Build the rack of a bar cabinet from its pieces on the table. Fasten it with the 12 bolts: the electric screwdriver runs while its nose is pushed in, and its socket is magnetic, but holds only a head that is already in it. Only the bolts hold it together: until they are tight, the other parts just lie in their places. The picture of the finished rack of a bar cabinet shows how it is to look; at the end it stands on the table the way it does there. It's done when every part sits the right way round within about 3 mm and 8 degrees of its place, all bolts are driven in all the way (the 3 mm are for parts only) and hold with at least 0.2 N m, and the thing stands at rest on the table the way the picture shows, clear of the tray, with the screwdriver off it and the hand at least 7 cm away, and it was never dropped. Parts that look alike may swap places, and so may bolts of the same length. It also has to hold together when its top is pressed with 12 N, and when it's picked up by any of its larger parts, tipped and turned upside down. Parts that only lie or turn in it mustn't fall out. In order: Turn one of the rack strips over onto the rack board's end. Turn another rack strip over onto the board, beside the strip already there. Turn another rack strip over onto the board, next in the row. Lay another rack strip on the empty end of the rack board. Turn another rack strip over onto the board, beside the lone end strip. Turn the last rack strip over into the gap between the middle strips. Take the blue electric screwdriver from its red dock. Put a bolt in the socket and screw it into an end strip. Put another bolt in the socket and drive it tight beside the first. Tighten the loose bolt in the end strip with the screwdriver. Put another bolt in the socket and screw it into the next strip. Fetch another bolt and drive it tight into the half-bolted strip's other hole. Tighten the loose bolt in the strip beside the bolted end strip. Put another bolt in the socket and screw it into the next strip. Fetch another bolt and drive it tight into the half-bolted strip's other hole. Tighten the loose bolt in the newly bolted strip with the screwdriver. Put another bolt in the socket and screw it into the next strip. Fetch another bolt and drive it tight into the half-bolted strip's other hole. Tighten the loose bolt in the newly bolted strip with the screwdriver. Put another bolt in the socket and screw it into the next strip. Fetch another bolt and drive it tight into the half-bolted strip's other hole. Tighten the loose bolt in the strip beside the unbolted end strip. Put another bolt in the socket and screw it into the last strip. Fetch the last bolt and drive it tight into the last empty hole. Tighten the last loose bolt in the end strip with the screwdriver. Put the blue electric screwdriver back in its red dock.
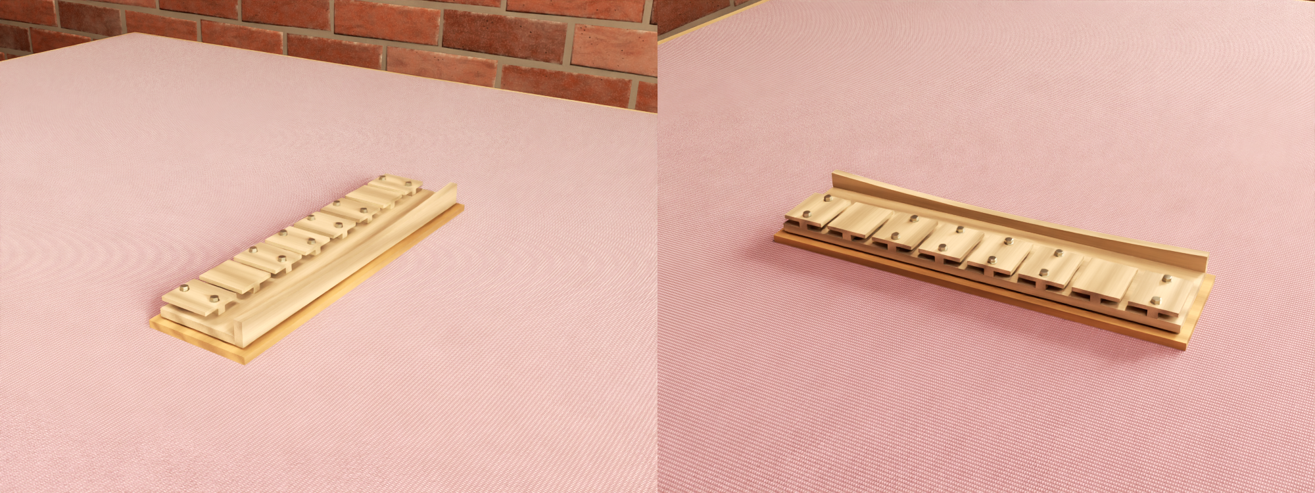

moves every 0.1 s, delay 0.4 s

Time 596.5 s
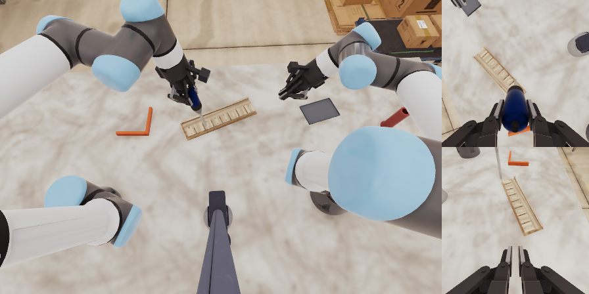C566 R555668376443582496493500600010 L476645356522597500468507406036

R514496509500500496500 L499509499
R507499504 L500504500
hold
hold
hold
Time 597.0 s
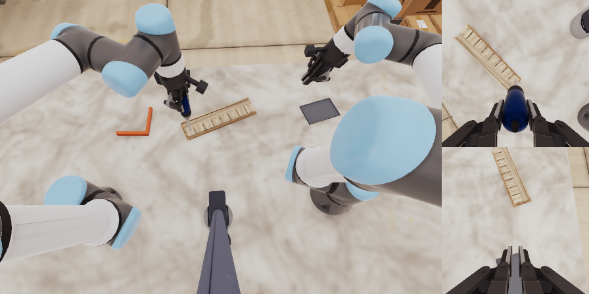C566 R576662389464593497493500600010 L469654356505600499467501406036

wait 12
L500499499
L501500499
L501501499
L501501500
L500501500
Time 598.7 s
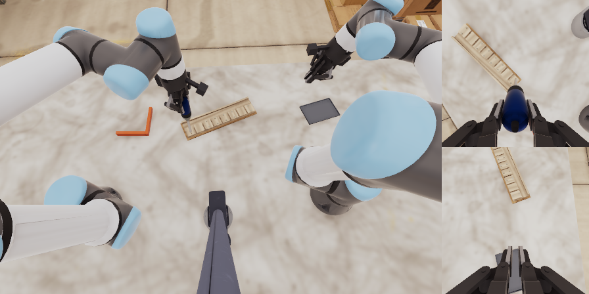C566 R578661390465594497493500600010 L469656356505600499467501405036

L500501500
hold
hold
hold
hold
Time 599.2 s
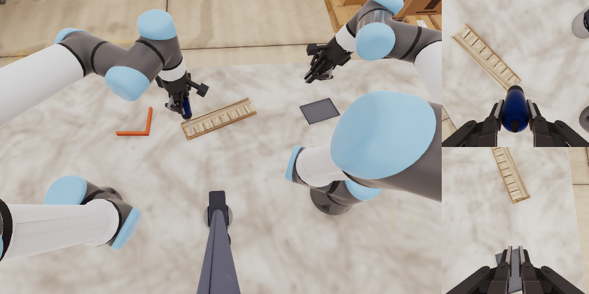C566 R578661390465594497493500600010 L469657356505600499467501405036

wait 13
L500500500
L500501500
L500502500
L500502500
L500502500
hold
L500500500
L500500500
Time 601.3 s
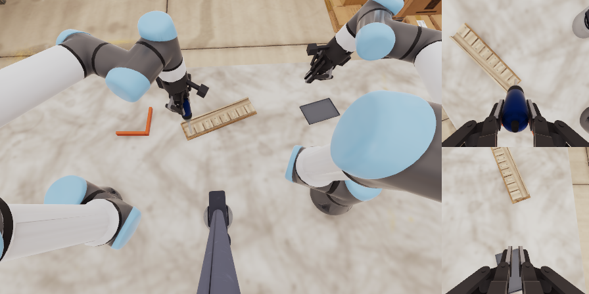C566 R578661390465594497493500600010 L469658356505600499467501405036

L500501500
hold
hold
hold
hold
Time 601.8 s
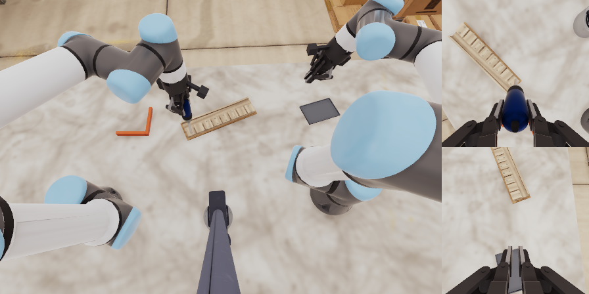C566 R578661390465594497493500600010 L469659356505600499467501405036

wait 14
L500501500
L500503500
L500504500
L500504500
L500504500
hold
hold
hold
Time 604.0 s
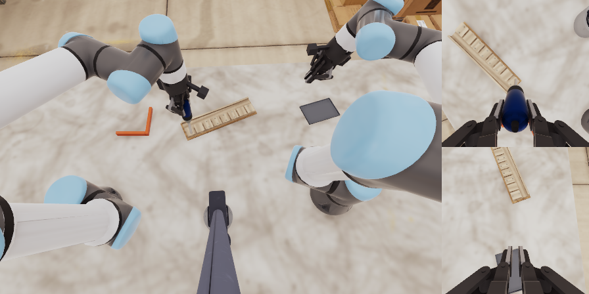C566 R578661390465594497493500600010 L469659356505600499467501405036

L500504500
hold
hold
hold
hold
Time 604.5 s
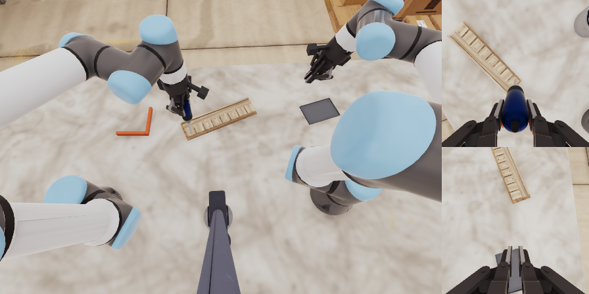C566 R578661390465594497493500600010 L469659356505600499467501405036

hold
hold
L500504500
hold
hold
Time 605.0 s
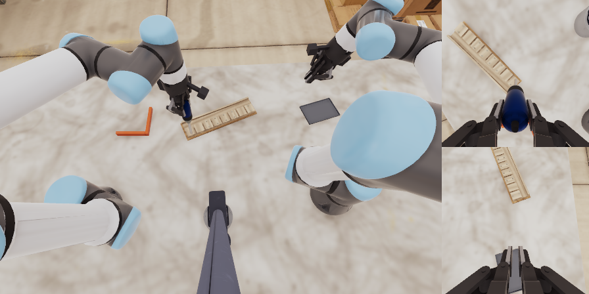C566 R578661390465594497493500600010 L469660356505600499467501405036

hold
hold
L500503499
hold
hold
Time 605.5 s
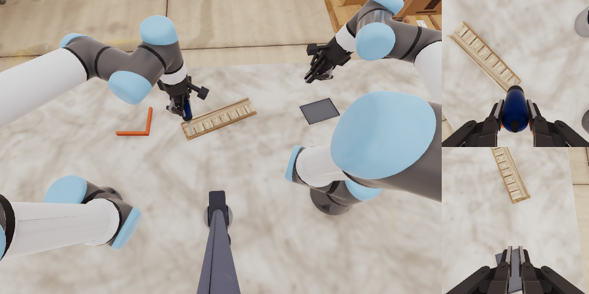C566 R578661390465594497493500600010 L469660356505600499467501405036

hold
hold
hold
L500504500
hold
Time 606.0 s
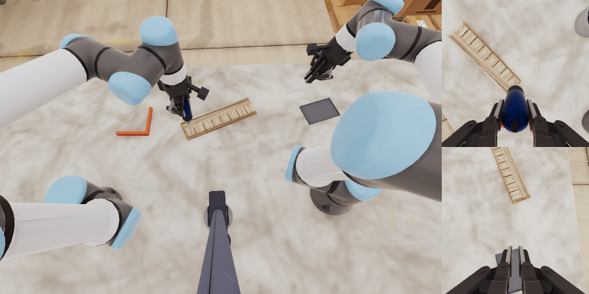C566 R578661390465594497493500600010 L469660356505600500467501405036

hold
L500503499
hold
L500503500
hold
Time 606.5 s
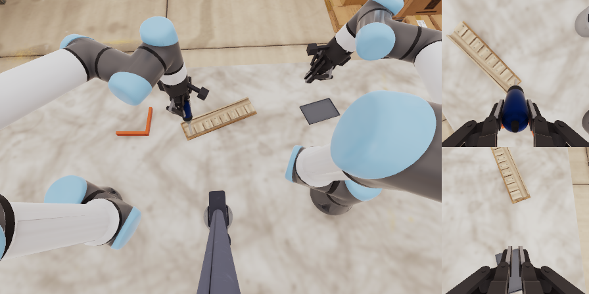C566 R578661390465594497493500600010 L469660356505600499467501405036

hold
L500503500
hold
hold
hold
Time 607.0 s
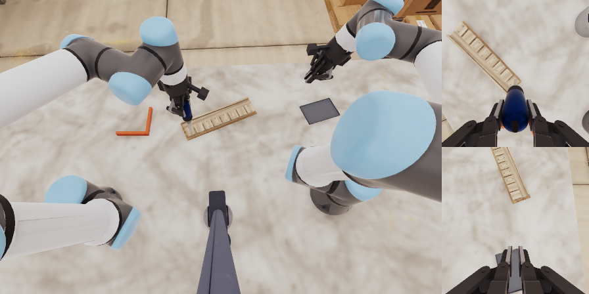C566 R578661390465594497493500600010 L469660356505600499467501405036

L500503499
hold
hold
L500503500
hold
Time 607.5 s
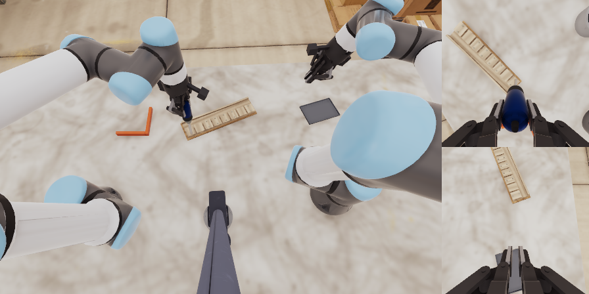C566 R578661390465594497493500600010 L469661356505600499467501405036

L500503500
L500504500
hold
hold
hold
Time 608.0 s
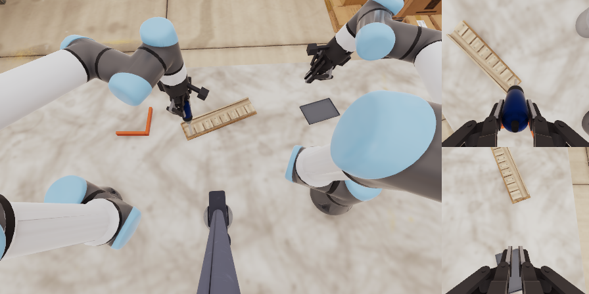C566 R578661390465594497493500600010 L469661356505600499468501405036

hold
hold
hold
hold
hold
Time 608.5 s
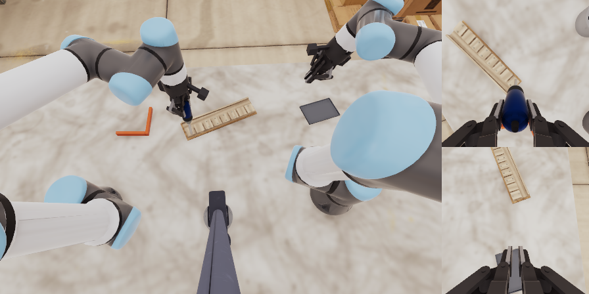C566 R578661390465594497493500600010 L469661356505600499467501405036

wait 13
L499502499500500499500
L495500497501500498500
L491499495502500495500
L487500494503500493500
L485501493503500491500
L483502492504500490500
L483503492504500490500
L483504492504500491500
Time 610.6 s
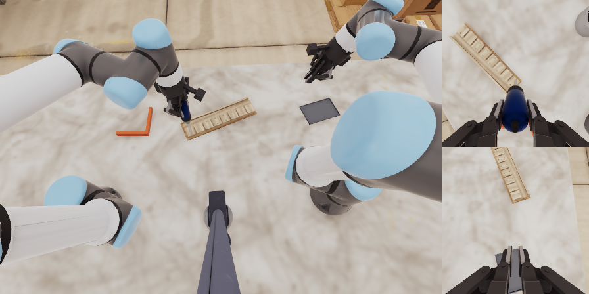C566 R578661390465594497493500600010 L467660355510600502468505406036

L483505492504500491500
L484505492504500491500
L486505493503500492500
L488505494503500494500
L490503495502500495500
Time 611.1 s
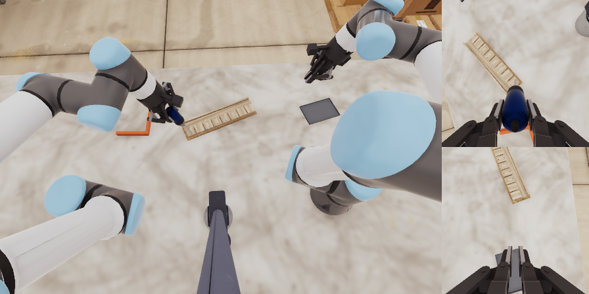C566 R578661390465594497493500600010 L458662351530595510470519407036

L493498497501500498500
L499490502498500503500
L506481508496500509500
L516478516493500515500
L526481525491500520500
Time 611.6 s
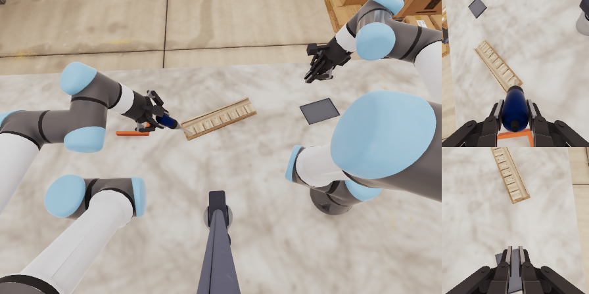C566 R578661390465594497493500600010 L451664347545588517474531409036

L531488529491500521500
L530497528492500518500
R500500501 L522504521494500512500
R500500501500500500500 L511507511497500506500
L502505503
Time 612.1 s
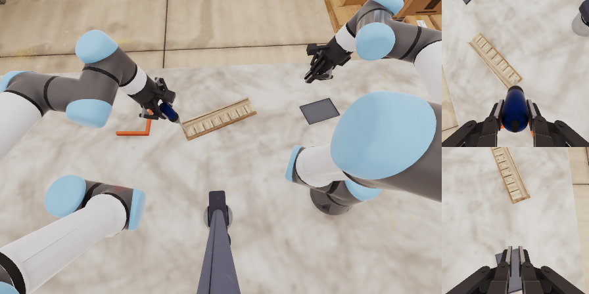C566 R578661390465594497493500600010 L455657352529595510470519406036

hold
hold
hold
R500500500 L500499500
hold
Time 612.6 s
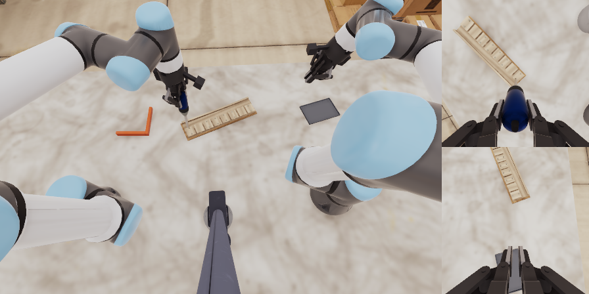C566 R578661390466594498493500600010 L466657362504600498468500405036

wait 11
L501499500
L502501499
L503502499
L503502499
L501501499
L500502500
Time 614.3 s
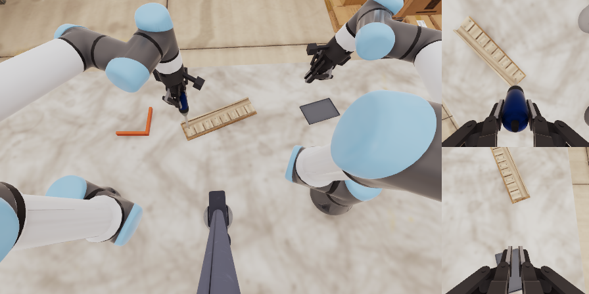C566 R578661390466594498493500600010 L466658362505600499468500405036

L500504500
L500506500
L500506500
L500505499
hold
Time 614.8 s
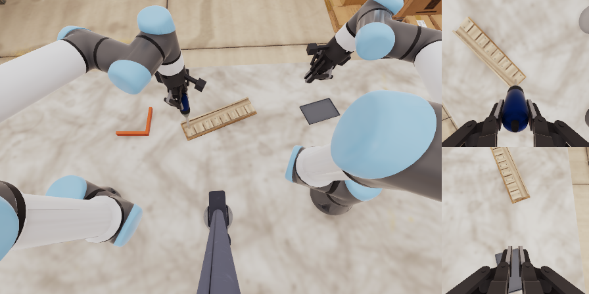C566 R578661390466594498493500600010 L467659362505600499468500405036

L500503500
hold
L500504500
hold
L500503500
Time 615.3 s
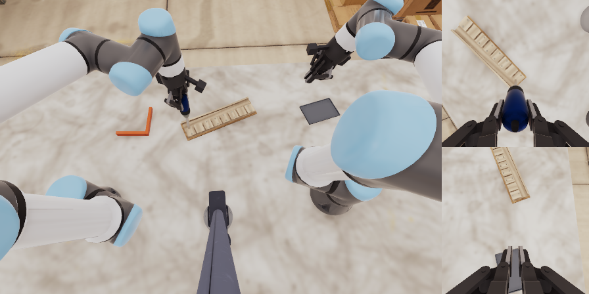C566 R578661390466594498493500600010 L467660362505600499468500405036

hold
hold
L500504500
hold
hold
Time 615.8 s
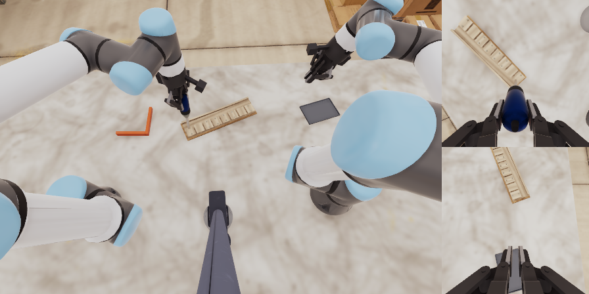C566 R578661390466594498493500600010 L467660362505600498468500405036

L500503499
hold
hold
L500504499
hold
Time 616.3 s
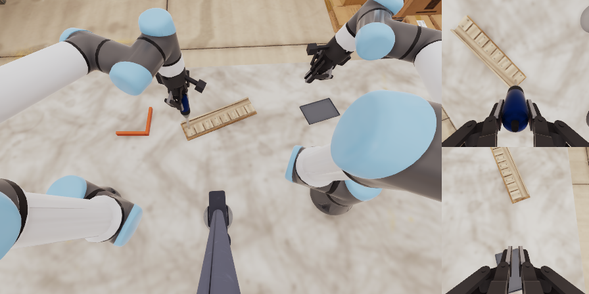C566 R578661390466594498493500600010 L467661362505600498468500405036

hold
hold
hold
hold
hold
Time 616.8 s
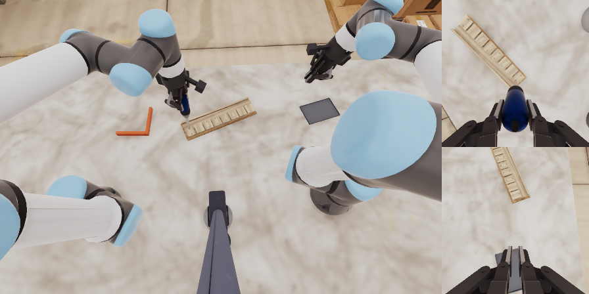C566 R578661390466594498493500600010 L467661362505600499468500405036

hold
hold
hold
hold
hold
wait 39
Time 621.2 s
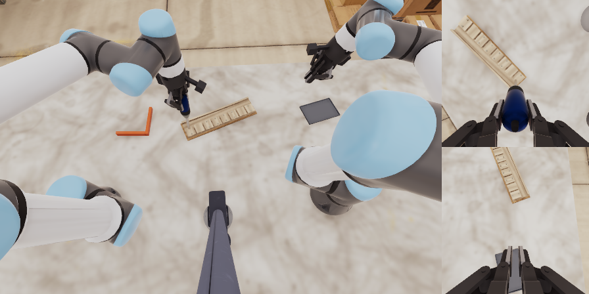C566 R578661390466594498493500600010 L467661362505600499468500405036

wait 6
R499499499 L500503500499500500500
R495498499 L503501501499500502500
R490495498501500500504 L508499502498500504500
R483491497503497499500 L512500504497500507500
R477488496506493499500 L515502505496500508500
R474487496512486498503 L516502507495500509500
R473486497517480498508 L517503508495500509500
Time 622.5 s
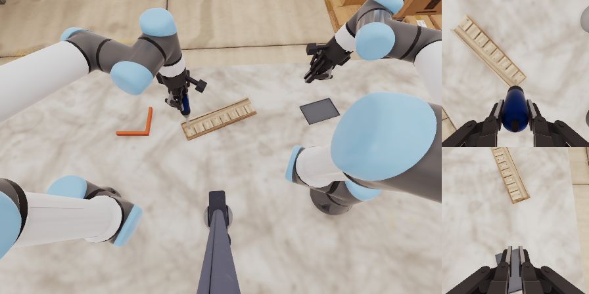C566 R577661390466594498493500600010 L467660362503600498468499405036

R475487498519479498500 L516503508496500509500
R477488498520478498506 L516504508496500509500
R479489498519478497500 L516504507496500508500
R480490499519479497504 L515504507496500508500
R480490498519479498500 L513505506496500507500
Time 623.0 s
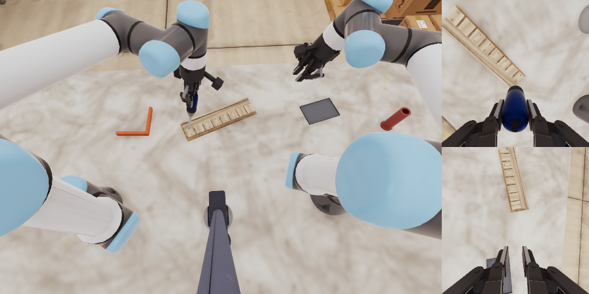C566 R565655388468594507473484595022 L475661365486598490469486406036

R481490498520478498505 L510504505497500507500
R481490498519478498500 L507499503498500504500
R481490498519479497504 L504492503
R481490498519479497500 L505483505501500497500
R481491498519478498505 L507475508502500495500
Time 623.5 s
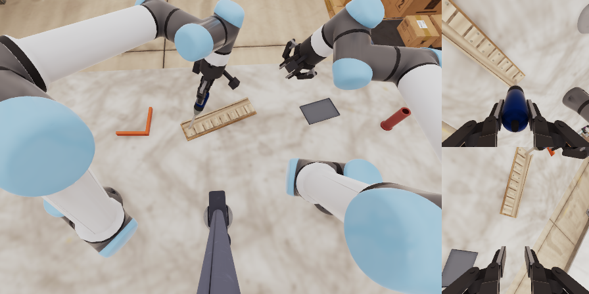C566 R553649387466590528437456564031 L483663369469593482473473408036

R481491498519478498500 L508470513504501492500
R481491498519478498504 L509469517505501489500
R480491498519478498500 L509468518505501487500
R480491498519479498505 L507469517505501486500
R481491498519479497500 L506469516506502486500
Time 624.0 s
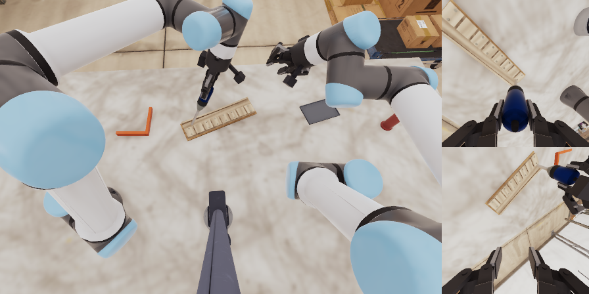C566 R542643386456579542417446515043 L487657372469594482472473408036

R481490498519478497505 L506471516506502487500
R480490498519478498500 L508475517505501489500
R479491499519478498506 L509480516504500491500
R477492499519478498500 L509485513502500495500
R475494500519478498505 L508490508
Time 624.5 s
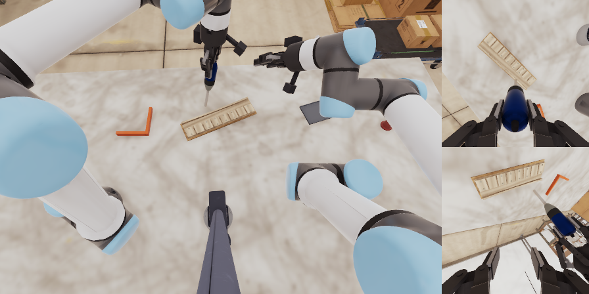C566 R532638384441565547420455461052 L491641381493599492465490407036

R473498502518478498500 L504496503
R470502504517480498500 L501498501
R465508508512486499500
R463513510507492500500
R466516511
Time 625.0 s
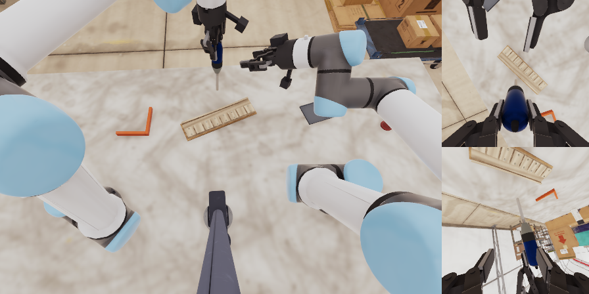C566 R519633383425552540444481419066 L496631389506600498464500407036

R473515511501499501500
R482511508500500501500 L500499500
R489507505
R493504503
R495503503
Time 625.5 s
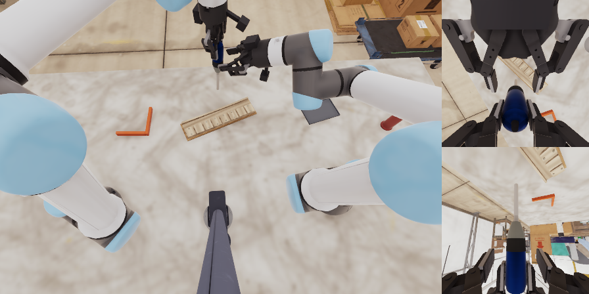C566 R500638387418548532464500407067 L496631389506600498464500407036

hold
hold
hold
hold
hold
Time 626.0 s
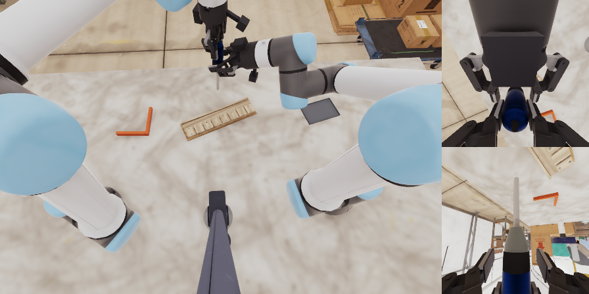C566 R494642390418547532464500407067 L496631389506600498464500407036

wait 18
R500500500500500500460
R500500500500500500460
R500500500500500500460
R500500500500500500464
L501499499500500499519
hold
hold
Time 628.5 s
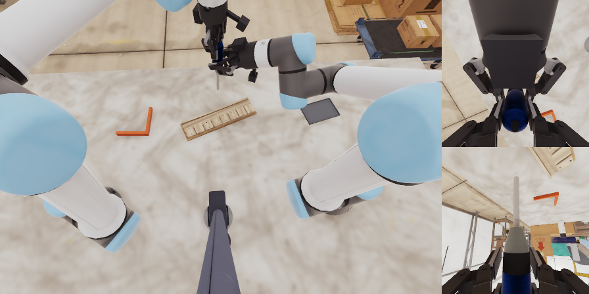C566 R494642390418547532464500407036 L496631389506600499464501407036

hold
L499501500500500500511
hold
L500499500
L500495500
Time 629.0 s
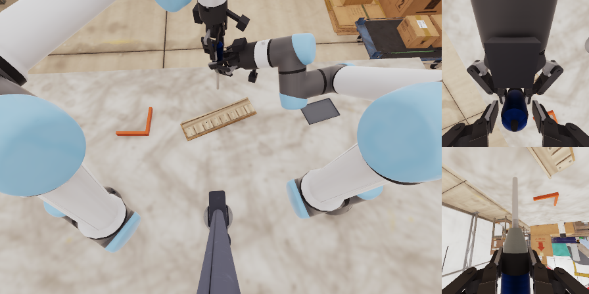C566 R494642390418547532464500407036 L496630389506600499464501407055

L500491500
L500483500
R501499500 L500479500
R505499500 L500483500
R511499501 L500490500
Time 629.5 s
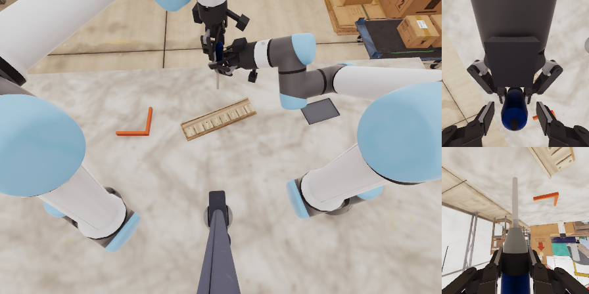C566 R494642390418547532464500407036 L496630389506600499464501407067

R521499502500501500500 L500489501
R530499503 L498485501
R539499503500502499500 L491483499
R544499503499502499500 L483486498500500499500
R546498504499503499500 L475497497500500498500
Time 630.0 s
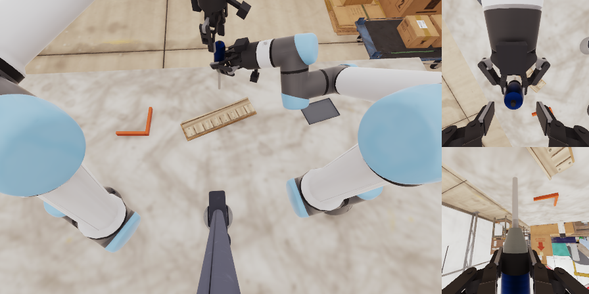C566 R495642390418547532464500407036 L496622389507600499464501407066

R547498505500503499500 L470509496500500497500
R547498504500503499500 L469516496500500497500
R547498504499504499500 L470519495500500497500
R547498503499504499500 L471521495501500497500
R547499503500503499500 L471521496501500497500
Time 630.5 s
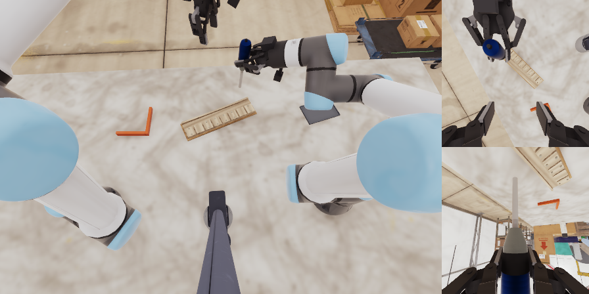C566 R518641392419546535461500408036 L489615388508600499464502407066

R547498503500504499500 L471521497500500497500
R546497502499504498500 L472520496501500496500
R546498502499504498500 L471521496501500496500
R545499502499503499500 L471521496501500497500
R545499502499503500500 L471520497501500497500
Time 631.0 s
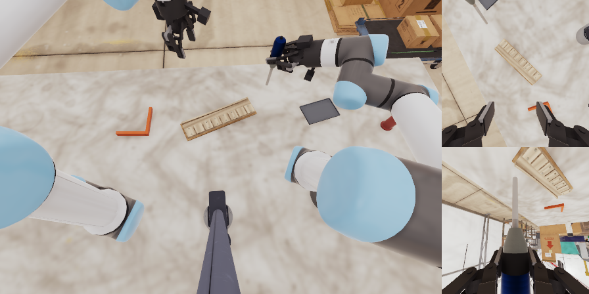C566 R541641394420546539456500410036 L474624386514599499464505407066

R546499500499503499500 L472520497500500497500
R546499496499503499500 L471520496500499497500
R546499493499504500500 L470521496501499497500
R545499490499504500500 L470521497501500497500
R545498488499503500500 L471521497500500497500
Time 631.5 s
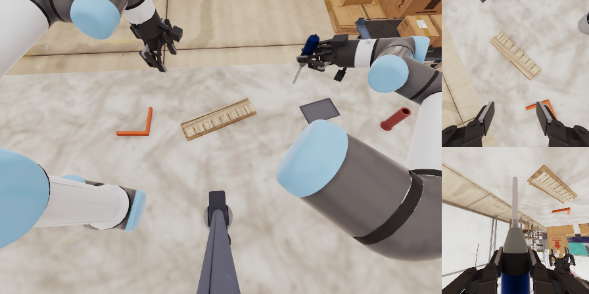C566 R569640396424546546448501414036 L456637384522597501465509407066

R544497487499503500500 L472520496500500497500
R544498488499503500500 L473519496501500498500
R546497488499503500500 L474519496501500498500
R545497488499502500500 L476518496500500498500
R545498488500502500500 L479515497
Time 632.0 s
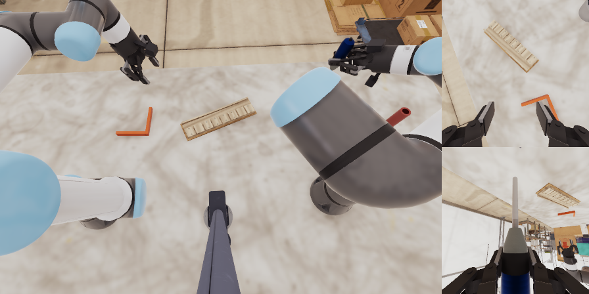C566 R595640391429547552441501419036 L440649382529596501466512407066

R544499488500503500500 L484512498500500500500
R543499486499503500500 L489508498500500500500
R543499485499503500500 L494504499
R545498485500503500500 L497502500
R545498487500503501500
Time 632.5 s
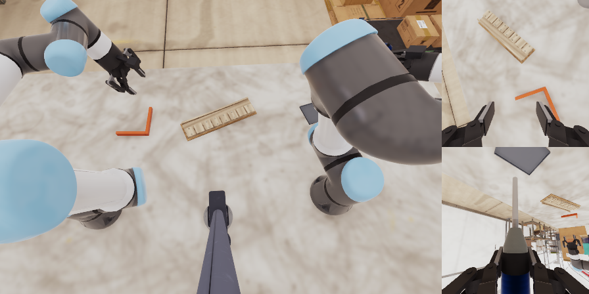C566 R619638385432547556436501423036 L426659379534594502466514407066

R545498487500503501500
R546498488500503500500
R547499491
R547502493500502500500
R541510495500502500500
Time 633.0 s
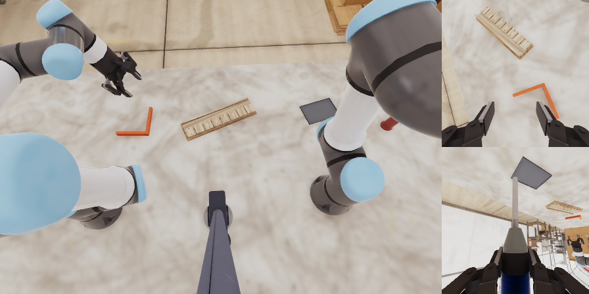C566 R644638377436547561431501427036 L423661379534594502467514407067

R532516496
R517517499500501500500
R505514500
R500508500
R499501500
